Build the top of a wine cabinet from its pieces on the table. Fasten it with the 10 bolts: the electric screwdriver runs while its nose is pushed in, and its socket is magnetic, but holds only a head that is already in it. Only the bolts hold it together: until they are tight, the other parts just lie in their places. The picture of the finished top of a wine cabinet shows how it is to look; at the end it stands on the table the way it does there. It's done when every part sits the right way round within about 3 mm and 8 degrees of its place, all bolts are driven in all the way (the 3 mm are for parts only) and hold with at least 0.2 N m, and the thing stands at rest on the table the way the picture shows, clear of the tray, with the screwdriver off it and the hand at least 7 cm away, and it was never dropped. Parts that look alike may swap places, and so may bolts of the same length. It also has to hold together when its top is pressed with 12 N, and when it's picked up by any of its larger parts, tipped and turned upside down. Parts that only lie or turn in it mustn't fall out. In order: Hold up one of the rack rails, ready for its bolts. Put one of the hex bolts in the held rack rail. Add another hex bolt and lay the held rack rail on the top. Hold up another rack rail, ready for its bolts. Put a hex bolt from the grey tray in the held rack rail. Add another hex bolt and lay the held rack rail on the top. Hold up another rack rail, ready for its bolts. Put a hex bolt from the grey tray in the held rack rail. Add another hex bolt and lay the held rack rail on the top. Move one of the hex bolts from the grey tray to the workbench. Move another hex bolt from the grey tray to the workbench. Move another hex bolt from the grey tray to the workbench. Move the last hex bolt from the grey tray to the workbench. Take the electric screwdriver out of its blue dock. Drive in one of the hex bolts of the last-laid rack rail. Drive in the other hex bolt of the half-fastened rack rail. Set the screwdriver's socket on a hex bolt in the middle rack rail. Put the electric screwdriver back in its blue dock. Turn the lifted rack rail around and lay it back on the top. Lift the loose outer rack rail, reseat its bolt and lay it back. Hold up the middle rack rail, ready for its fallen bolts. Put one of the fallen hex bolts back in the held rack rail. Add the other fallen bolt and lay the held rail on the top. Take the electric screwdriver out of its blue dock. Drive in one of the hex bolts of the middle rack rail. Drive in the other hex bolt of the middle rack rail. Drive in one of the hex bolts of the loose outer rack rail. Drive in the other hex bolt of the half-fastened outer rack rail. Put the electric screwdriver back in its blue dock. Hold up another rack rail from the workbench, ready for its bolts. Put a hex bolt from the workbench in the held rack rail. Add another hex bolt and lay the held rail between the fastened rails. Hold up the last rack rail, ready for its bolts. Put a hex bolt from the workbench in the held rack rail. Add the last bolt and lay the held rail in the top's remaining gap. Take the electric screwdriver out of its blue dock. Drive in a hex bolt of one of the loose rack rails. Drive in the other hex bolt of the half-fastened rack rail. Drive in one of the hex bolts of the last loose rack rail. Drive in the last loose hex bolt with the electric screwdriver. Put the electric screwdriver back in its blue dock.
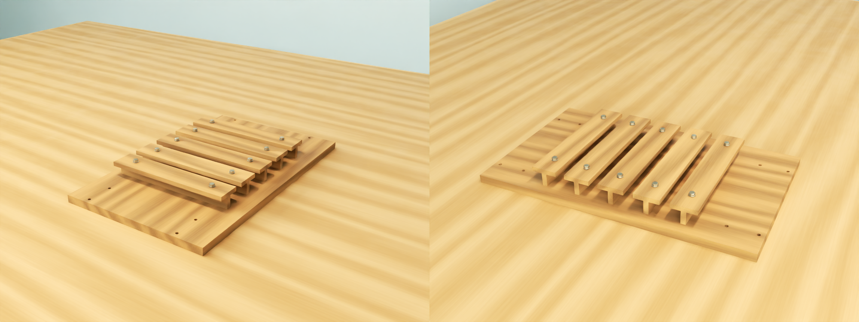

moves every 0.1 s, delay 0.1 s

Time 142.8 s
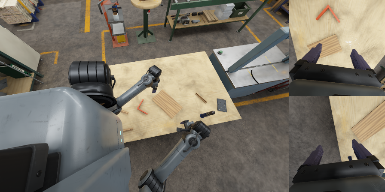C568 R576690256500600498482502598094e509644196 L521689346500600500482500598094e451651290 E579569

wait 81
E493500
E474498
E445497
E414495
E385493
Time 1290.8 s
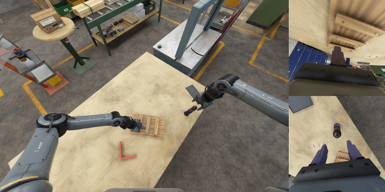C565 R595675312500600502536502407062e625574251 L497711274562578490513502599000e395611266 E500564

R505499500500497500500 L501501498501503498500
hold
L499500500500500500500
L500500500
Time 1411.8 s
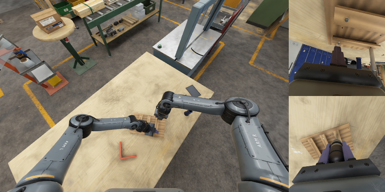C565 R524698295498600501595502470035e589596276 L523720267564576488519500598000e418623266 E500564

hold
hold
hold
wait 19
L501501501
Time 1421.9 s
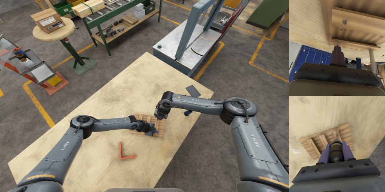C564 R524699295498600500595502470035e588597276 L524721268565575488519500598000e418624265 E500564

R500506499
hold
hold
R500506498
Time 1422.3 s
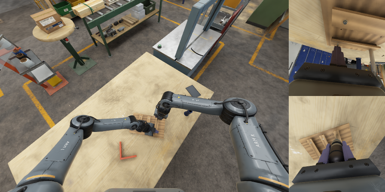C564 R524699295498600500595502470035e588597276 L524721268565575488519500598000e418624265 E500564

hold
R500507499
hold
R500506498
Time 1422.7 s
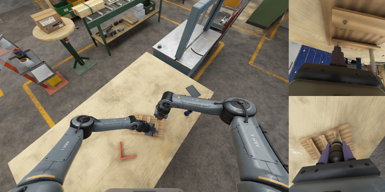C564 R524700295498600500595502470035e588597276 L524721268565575488519500598000e418624265 E500564

R500506498
hold
hold
hold
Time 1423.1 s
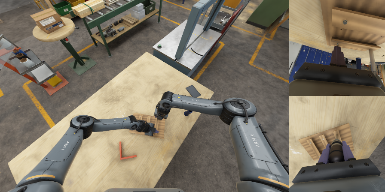C564 R524700295498600500595502470035e588597276 L524721268565575488519500598000e418624265 E500564

hold
hold
R500506499
hold
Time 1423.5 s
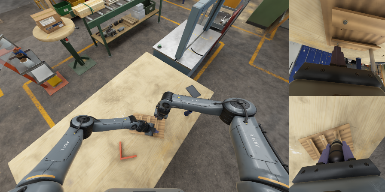C564 R524700295498600500596502470035e588597276 L524721268565575488519500598000e418624265 E500564

hold
hold
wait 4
Re502509496
R500505498
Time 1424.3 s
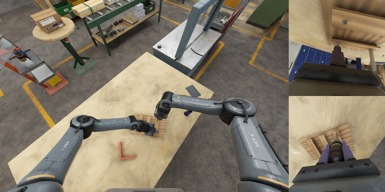C564 R524700295498600500595502470035e588598275 L524721268565575488519500598000e418624265 E500564

R500503498
R500499498
R500494498
R501491498
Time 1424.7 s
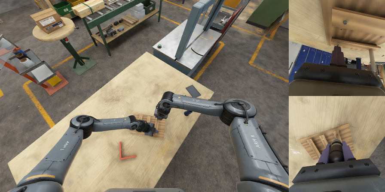C564 R524698295498600501595502470035e589598275 L524721268565575488519500598000e418624265 E500564

R504487496 L497506498
R511488491 L498505499
R517492484 L498503499
R519496479 L499499500
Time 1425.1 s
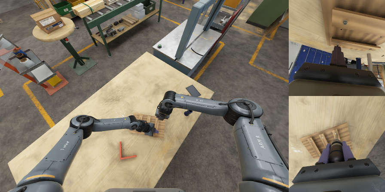C564 R528694292498600501595502470035e595595273 L524721268564576488519500598000e418624265 E500564

R515499477 L499494502
R507500477 L501491508
R501500478 L503492515
R497500479 L505495523
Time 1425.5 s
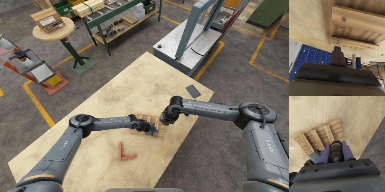C565 R533693282498600501595502470035e601596269 L524718270564576488519500598000e418622267 E500564

R496499480 L505499527
R493499481 L504504523
R489500482e491502505 L503509516500499500500
R482500486e483498511 L501510507
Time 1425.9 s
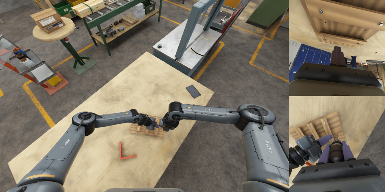C565 R530693273498600501595502470035e599597270 L526719280564576488519500598000e424622269 E500564

R478500490e477496515 L500508502
R478501492 L500507501
R482502494 L500506500
R489502496 L500504500
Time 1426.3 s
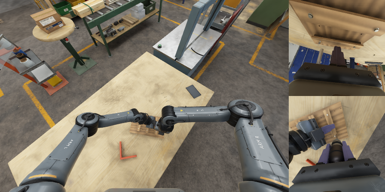C565 R521694269498600501595502470035e590598274 L526722282564576488518500598000e426623268 E500564

R495503499 L499504500
R499502500 L499504500
L499504500
L498504499
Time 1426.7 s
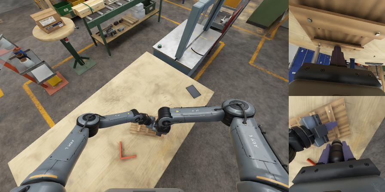C565 R519695268498600501595502470035e589599275 L526723281564576488518500598000e426623267 E500564

R500500501 L497506499
L497506499500500501500
L497507499
hold
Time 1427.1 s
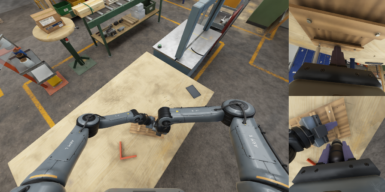C565 R519695268498600501595502470035e589599275 L526723281564576488519500598000e426624267 E500564

hold
hold
hold
hold
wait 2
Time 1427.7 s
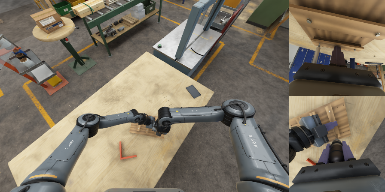C565 R519695268498600501595502470035e589599275 L526723281565575488519500598000e425624267 E500564

hold
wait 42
R501500499
hold
hold
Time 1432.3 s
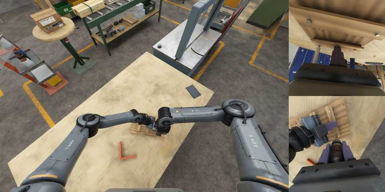C565 R519695268498600501595502470035e589599274 L526723281565575488519500598000e425624267 E500564

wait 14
R500500500
R500501500
R500502499
R500502499
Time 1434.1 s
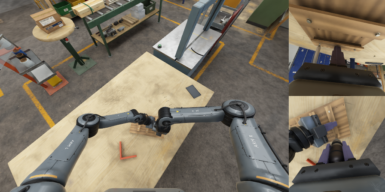C565 R519696268498600501595502470035e589599274 L526723281565575488519500598000e425624267 E500564

hold
R500502500
hold
R500503499
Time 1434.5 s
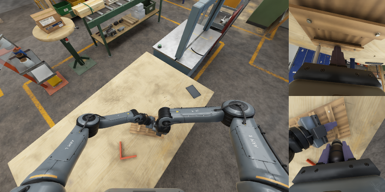C565 R519696268498600501595502470035e589599274 L526723281565575488519500598000e425624267 E500564

hold
hold
R500503499
hold
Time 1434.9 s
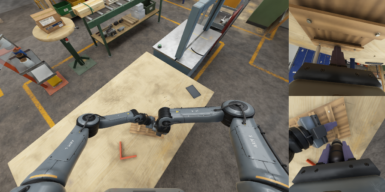C565 R519697268498600501595502470035e589599274 L526723281565575488519500598000e425624267 E500564

hold
hold
R500503499
hold
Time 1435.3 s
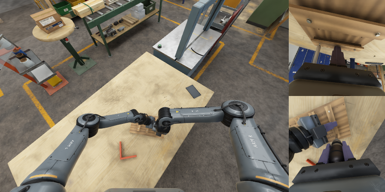C565 R519697268498600501595502470035e589600274 L526723281565575488519500598000e425624267 E500564

hold
hold
R500503499
R499504500
R499505500
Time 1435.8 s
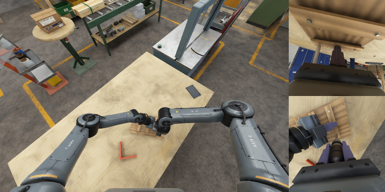C565 R519697268498600501595502470035e588600274 L526723281565575488519500598000e425624267 E500564

hold
R500504499
R500505500
hold
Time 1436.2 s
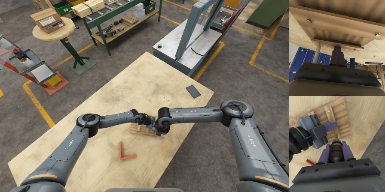C565 R519698268498600501595502470035e588600274 L526723281564575488519500598000e425624267 E500564

hold
hold
R500504499
hold
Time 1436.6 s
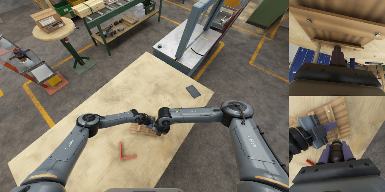C565 R519698268498600501595502470035e589600274 L526723281564575488519500598000e425624267 E500564

hold
hold
hold
R499505499
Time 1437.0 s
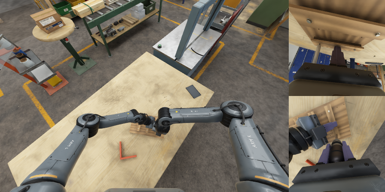C565 R519698268498600501595502470035e588600274 L526723281565575488519500598000e425624267 E500564

hold
hold
hold
R500505500
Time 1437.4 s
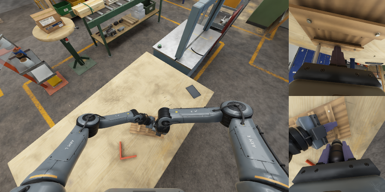C564 R519698268498600501595502470035e588601274 L526723281564575488519500598000e425624267 E500564

hold
hold
hold
hold
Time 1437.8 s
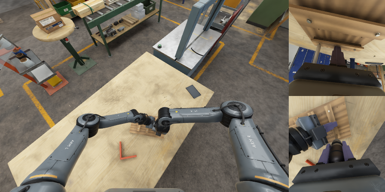C565 R519699268498600500595502470035e588600274 L526723281564575488519500598000e425624267 E500564

hold
hold
R500505499
hold
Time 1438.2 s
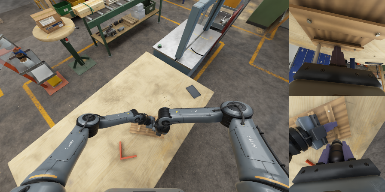C565 R519699268498600501595502470035e588601274 L526723281564575488519500598000e425624267 E500564

hold
R500504499
hold
hold
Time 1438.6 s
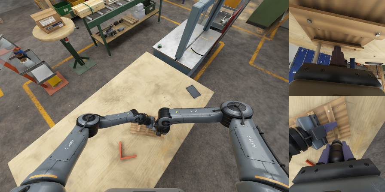C565 R519699268498600501595502470035e589601274 L526723281564575488519500598000e425624267 E500564

hold
R500504499
hold
R499504500
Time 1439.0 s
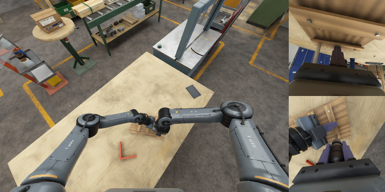C565 R519699268498600501595503470035e589601274 L526723281564575488519500598000e425623267 E500564

R499505500
hold
hold
hold
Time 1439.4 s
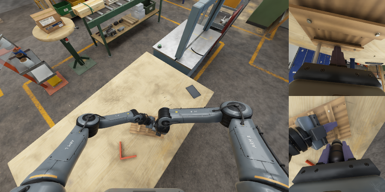C564 R519699268498600501595502470035e588601274 L526723281564576488519500598000e425624267 E500564

hold
R500505499
hold
hold
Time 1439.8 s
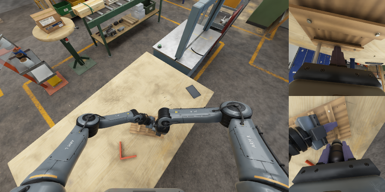C565 R519699268498600501596502471035e588601274 L526723281564575488519500598000e425624267 E500564

hold
hold
hold
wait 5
Re511543471
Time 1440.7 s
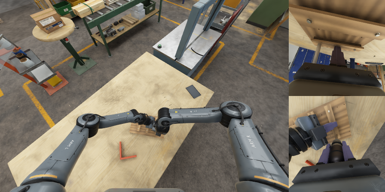C564 R519699268498600501595502470035e588601274 L526723281564575488519500598000e425624267 E500564

R500504499
R501504499e507510490
R501501499
R500497499e499492505
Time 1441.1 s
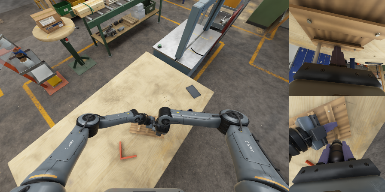C565 R519699269498600501595502470035e591610268 L526723281564575488519500598000e425623267 E500564

R500494499e498487509
R501490499e499483510
R504484499e501479510
R508482498e506476509 L498505499
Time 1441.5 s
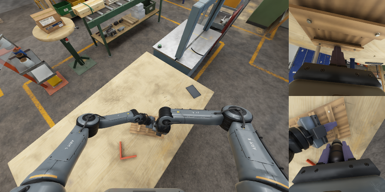C565 R520695268498600501595502470035e591603272 L526723281565575488519500598000e425623267 E500564

R513483497e510475506 L498503499
R518483497e515474502 L499500499
R522484499500501500500e518471500 L498494500500500501534
R525485504500504500500e520469498 L496485502
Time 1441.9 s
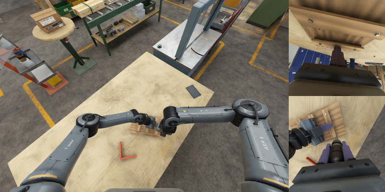C565 R528687267498600501595503469035e597591273 L525722281564576488518500598000e425623268 E500564

R529485510499509500500 L490478504
R533485516499514500500 L483473504
R536486521500518500500 L479471504
R538486525500521499500e529483478 L477472504
